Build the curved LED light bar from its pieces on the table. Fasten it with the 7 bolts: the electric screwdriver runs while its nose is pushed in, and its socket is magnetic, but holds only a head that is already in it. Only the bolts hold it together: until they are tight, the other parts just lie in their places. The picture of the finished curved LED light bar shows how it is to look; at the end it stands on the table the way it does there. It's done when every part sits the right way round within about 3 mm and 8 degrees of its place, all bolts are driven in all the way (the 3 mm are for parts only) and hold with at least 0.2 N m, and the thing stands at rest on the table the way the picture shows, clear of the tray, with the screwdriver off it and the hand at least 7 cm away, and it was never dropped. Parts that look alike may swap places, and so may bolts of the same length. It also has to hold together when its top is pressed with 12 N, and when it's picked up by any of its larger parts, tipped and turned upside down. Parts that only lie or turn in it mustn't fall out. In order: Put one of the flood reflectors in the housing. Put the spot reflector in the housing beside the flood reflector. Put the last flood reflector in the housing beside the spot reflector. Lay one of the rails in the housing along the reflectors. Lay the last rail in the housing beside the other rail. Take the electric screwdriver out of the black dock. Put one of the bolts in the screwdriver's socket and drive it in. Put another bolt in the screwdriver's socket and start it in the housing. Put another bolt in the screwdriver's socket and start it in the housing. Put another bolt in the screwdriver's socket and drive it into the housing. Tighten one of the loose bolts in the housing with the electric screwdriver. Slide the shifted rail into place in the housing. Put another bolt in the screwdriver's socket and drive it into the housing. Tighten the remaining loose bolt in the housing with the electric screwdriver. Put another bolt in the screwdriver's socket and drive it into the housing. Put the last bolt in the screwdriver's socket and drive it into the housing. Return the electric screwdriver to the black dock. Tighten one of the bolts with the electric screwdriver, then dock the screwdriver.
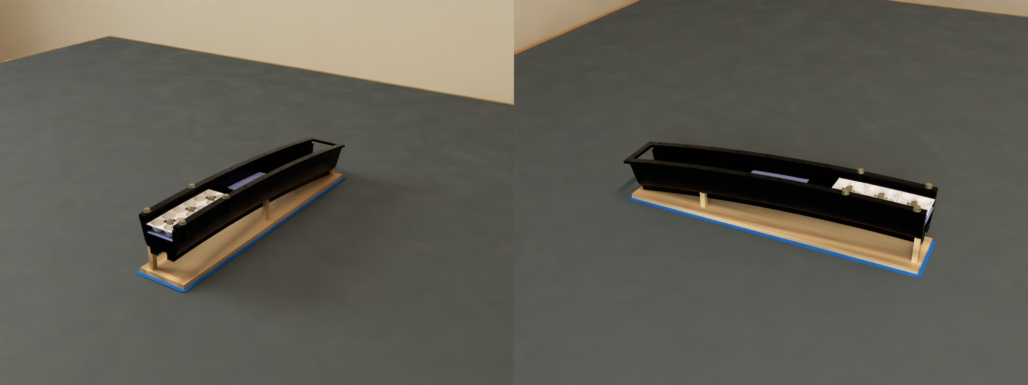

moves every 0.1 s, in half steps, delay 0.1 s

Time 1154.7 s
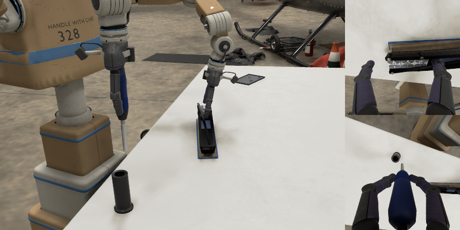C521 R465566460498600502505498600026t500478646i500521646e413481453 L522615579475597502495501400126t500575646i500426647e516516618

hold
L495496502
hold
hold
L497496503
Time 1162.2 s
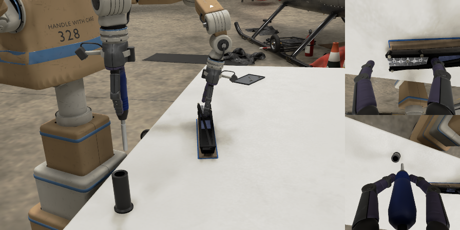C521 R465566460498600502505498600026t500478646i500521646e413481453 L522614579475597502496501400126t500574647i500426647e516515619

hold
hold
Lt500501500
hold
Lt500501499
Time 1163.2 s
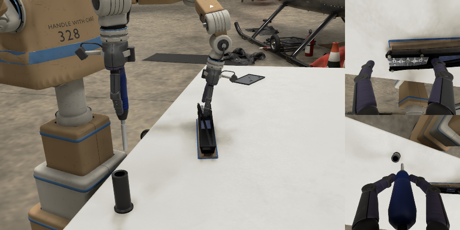C521 R465566460498600502505498600026t500478646i500521646e413481453 L522614579475597502496501400126t500574646i500426647e516515619

Lt500499501
hold
hold
Lt500499501
Lt500499500
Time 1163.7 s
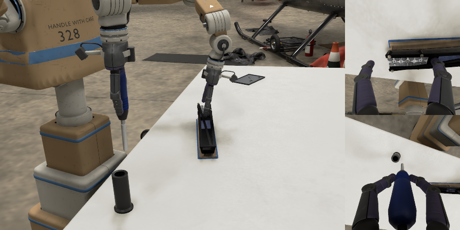C521 R465566460498600502505498600026t500478646i500521646e413481453 L522614579475597502496501400126t500574647i500426647e516515619

hold
hold
hold
hold
hold
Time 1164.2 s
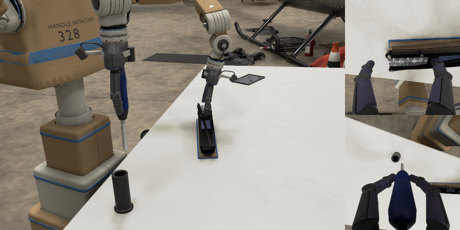C521 R465566460498600502505498600026t500478646i500521646e413481453 L522614579475597502496501400126t500573646i500426647e516515619

hold
hold
hold
hold
hold
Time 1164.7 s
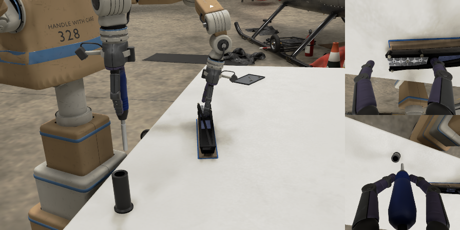C521 R465566460498600502505498600026t500478646i500521646e413481453 L522614579475597502496501400126t500573646i500426647e516515619

hold
L497496501502502501500
L500496500502504501500t500499501
L503494499
L502490501
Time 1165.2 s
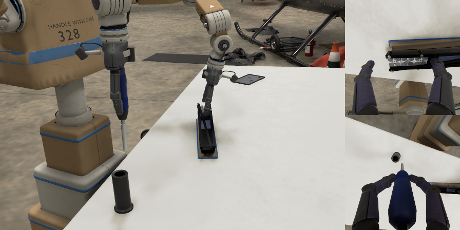C521 R465566460498600502505498600026t500478646i500521646e413481453 L522614579475597503495502400126t500573647i500426647e516515618

L502484501
L502472501t500501499
L500464500501500498500t500498499i500505500
L494466495502496495500t500497499
L490476489505490489500t500499500i500503501
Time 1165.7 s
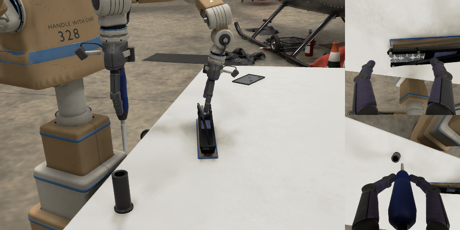C521 R465566460498600502505498600026t500478646i500521646e413481453 L523608579475597503494502400125t500571647i500429647e516512618

L486486483505486485500t500488503i500517504
L486492478506484481500t500480503i500529504
L486496478507482479500t500474503i500539502
L486498478505480478500t500477500i500535497
L485500480505482480500t500482497i500526494
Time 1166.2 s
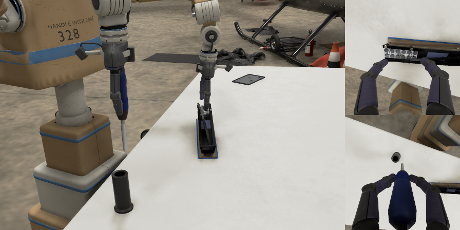C521 R465566459498600502505498600026t500478646i500521646e413481453 L520606574490599506509507401066t500546650i500464651e516510616

L486502483503484484500t500505496i500483497
L492506490502490490500t500512497i500475499
L495510498i500477499
L497510503
L497508503
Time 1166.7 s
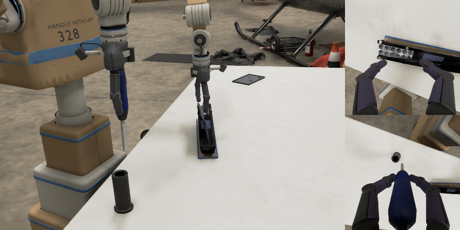C521 R465566459498600502505498600026t500478646i500521646e413481453 L518608570499600508519508402077t500548646i500454647e515511612

hold
hold
hold
L499498502
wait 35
L499498502501500498500
hold
L497500501
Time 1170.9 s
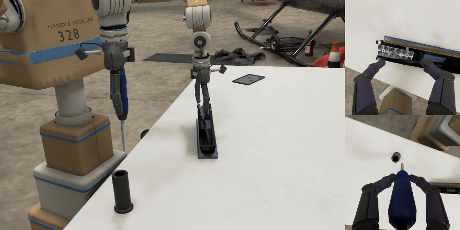C521 R465566459498600502505498600026t500478646i500521646e413481453 L519610570499600508519508402079t500548646i500452646e515512611

L497500501
hold
L499500502
hold
hold
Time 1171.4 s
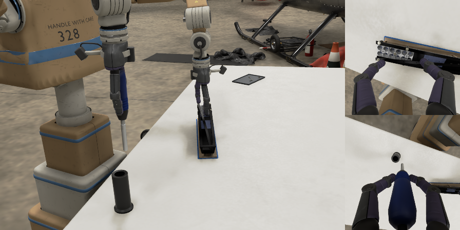C521 R465566459498600502505498600026t500478646i500521646e413481453 L519610570500600508519508402079t500548646i500452646e515512611

L497500501
hold
L497500501
L497500501
hold
L499500502
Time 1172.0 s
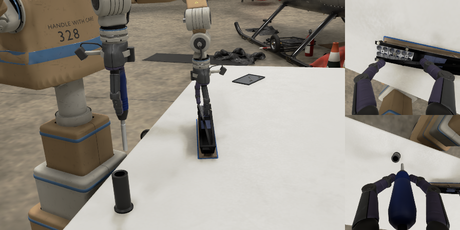C521 R465566459498600502505498600026t500478646i500521646e413481453 L519611570500600508519508402079t500548646i500452646e515513611

L499500502
L497500501
L497500501
hold
L498500504
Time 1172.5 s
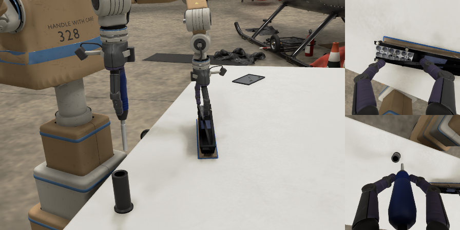C521 R465566459498600502505498600026t500478646i500521646e413481453 L519611570500600508519508402079t500548646i500452646e515513611

L498500504
L498502504
hold
hold
L497498501
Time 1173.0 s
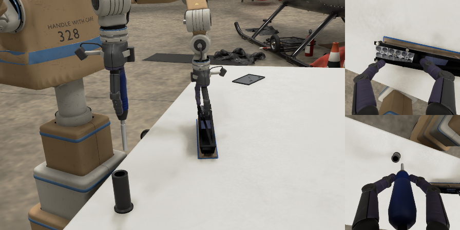C521 R465566459498600502505498600026t500478646i500521646e413481453 L519612570500600509519509402079t500548646i500452646e515514610

Li500500501
hold
hold
L499498502
hold
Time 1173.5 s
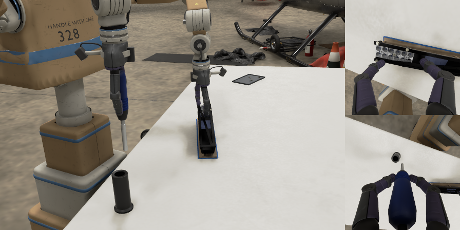C521 R465566459498600502505498600026t500478646i500521646e413481453 L519612570500600509519509402080t500548646i500452647e515514610

hold
hold
hold
hold
hold
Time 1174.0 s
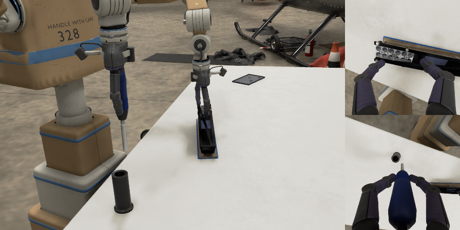C521 R465566459498600502505498600026t500478646i500521646e413481453 L519612570500600509519509402080t500548646i500452647e515514610

Li500501500
hold
hold
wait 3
Li500501499
hold
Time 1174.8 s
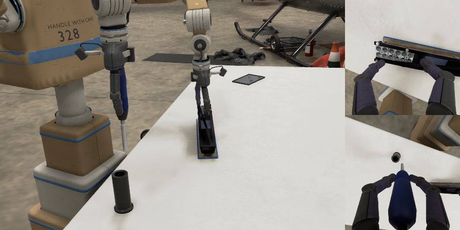C521 R465566459498600502505498600026t500478646i500521646e413481453 L519612570500600509519509402080t500548646i500452647e515514610

hold
hold
hold
Li500500501
hold
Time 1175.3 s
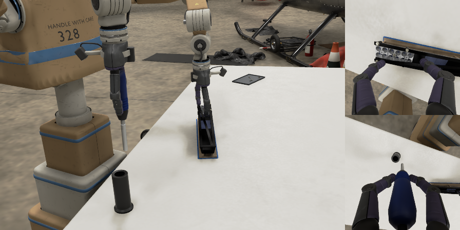C521 R465566459498600502505498600026t500478646i500521646e413481453 L519612570500600509519508402079t500548646i500453646e515514611

hold
hold
hold
hold
hold
hold
hold
hold
hold
Li500499500
hold
hold
hold
hold
hold
hold
hold
Li500501500
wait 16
Li500501501
hold
hold
Li500501500
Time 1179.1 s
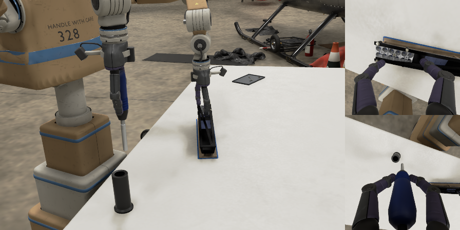C521 R465566459498600502505498600026t500478646i500521646e413481453 L519612570500600509519509402080t500548646i500452647e515514610

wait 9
Ri500476490
hold
hold
Li500501499
hold
hold
hold
hold
Li500500501
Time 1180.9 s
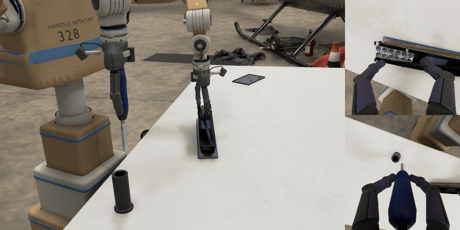C521 R465566459498600502505498600026t500478646i500521646e413481453 L519612570500600509519508402079t500548646i500453646e515514610

hold
hold
hold
hold
hold
Li500499500
hold
hold
hold
hold
hold
hold
hold
hold
hold
hold
hold
Li500501500
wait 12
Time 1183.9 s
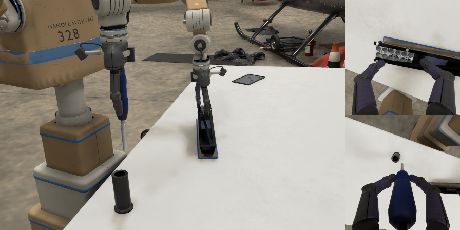C521 R465566459498600502505498600026t500478646i500521646e413481453 L519612570500600509519509402080t500548646i500452646e515514610

hold
Li500501501
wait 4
L497500503i500501500
L497500503498502499500
hold
L497498501498502499500
hold
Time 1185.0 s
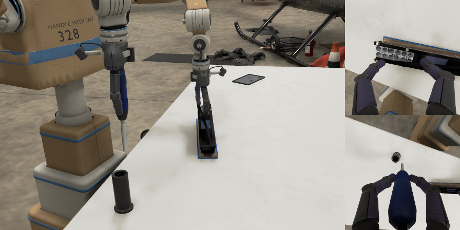C521 R465566459498600502505498600026t500478646i500521646e413481453 L519612570500600509518508402079t500548646i500452647e515513611

L496500500500502500500i500500499
L495500502500502500500t500501500
hold
L497498503498502499500
hold
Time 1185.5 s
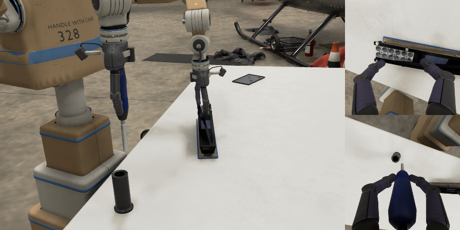C521 R465566459498600502505498600026t500478646i500521646e413481453 L518612570500600509517509402080t500549646i500452646e515513610

L496500500500502500500i500500501
L496500500500504500500
hold
hold
L495498502
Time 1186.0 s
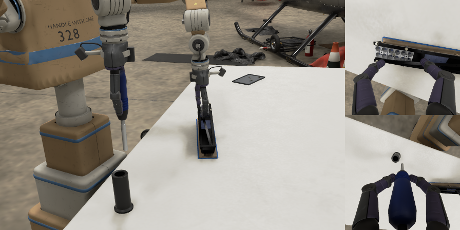C521 R465566459498600502505498600026t500478646i500521646e413481453 L518612570501600509515508402080t500549646i500452646e515513610

L495500502499504502500
L495500502t500499500
hold
L497498501500500500500
hold
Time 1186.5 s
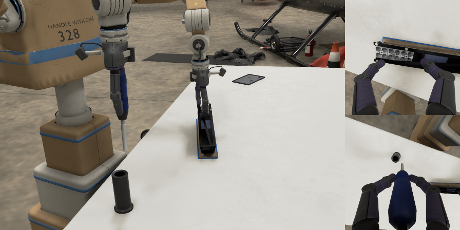C521 R465566459498600502505498600026t500478646i500521646e413481453 L518612570500600509515508401080t500549646i500452647e515513610

hold
hold
hold
hold
hold
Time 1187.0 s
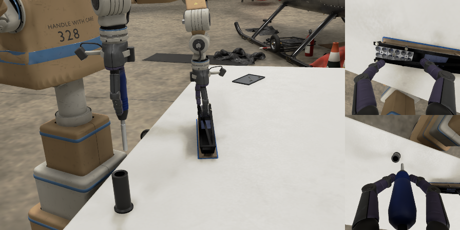C521 R465566459498600502505498600026t500478646i500521646e413481453 L518612570500600509515509402080t500549646i500452647e515513610

hold
Li500501500
hold
hold
hold
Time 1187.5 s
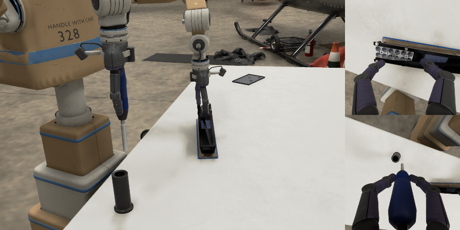C521 R465566459498600502505498600026t500478646i500521646e413481453 L518612570500600509515509402080t500549646i500452647e515513610

hold
hold
Lt500500501
hold
hold
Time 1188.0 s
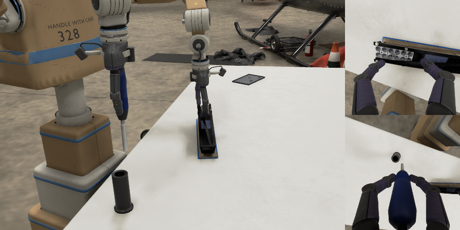C521 R465566459498600502505498600026t500478646i500521646e413481453 L518612570500600509515509402080t500549646i500452647e515513610

hold
hold
Lt500499499
hold
hold
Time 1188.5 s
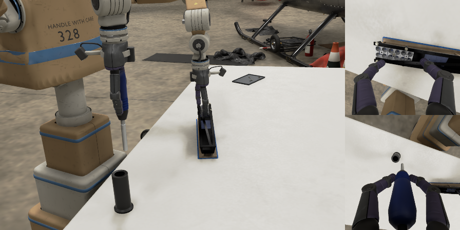C521 R465566459498600502505498600026t500478646i500521646e413481453 L518612570500600509515509402080t500549647i500452647e515513610

hold
hold
hold
hold
hold
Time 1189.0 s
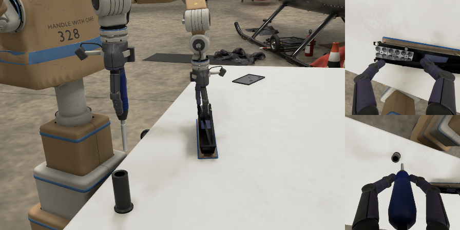C521 R465566459498600502505498600026t500478646i500521646e413481453 L518612570500600509515509402080t500548646i500452647e515513610

hold
hold
Lt500500501
hold
hold
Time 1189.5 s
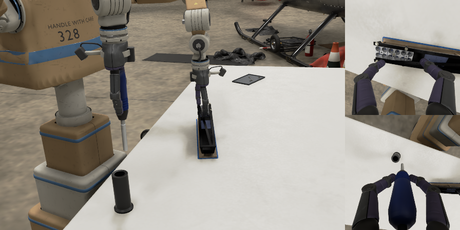C521 R465566459498600502505498600026t500478646i500521646e413481453 L518612570500600509515509402080t500548646i500452647e515513610

hold
Lt500500499
hold
hold
hold
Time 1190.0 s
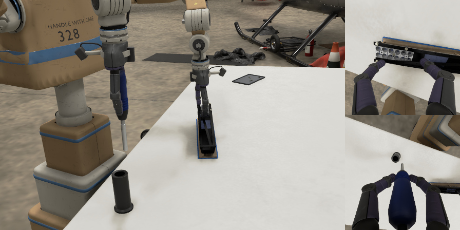C521 R465566459498600502505498600026t500478646i500521646e413481453 L518612570500600509515509402080t500549646i500452647e515513610

hold
hold
hold
hold
hold
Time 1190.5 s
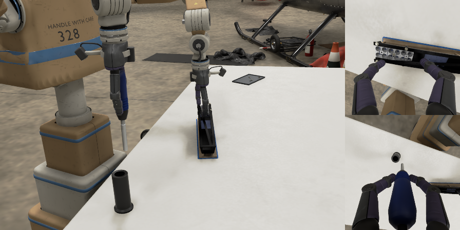C521 R465566459498600502505498600026t500478646i500521646e413481453 L518612570500600509515509402080t500549646i500452647e515513610

hold
hold
hold
Li500501501
hold
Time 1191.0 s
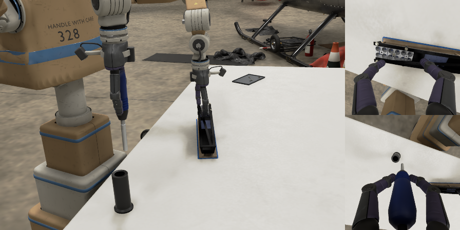C521 R465566459498600502505498600026t500478646i500521646e413481453 L518612570500600509515509402080t500549646i500452647e515513610

hold
Lt500500501
hold
hold
hold
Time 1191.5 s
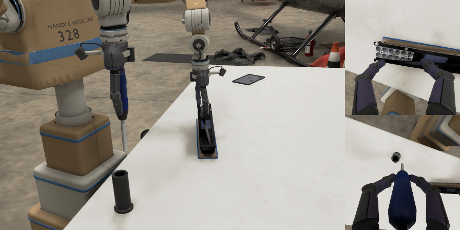C521 R465566459498600502505498600026t500478646i500521646e413481453 L518612570500600509515509402080t500549647i500452647e515513610

Li500500499
hold
Lt500500499
hold
hold
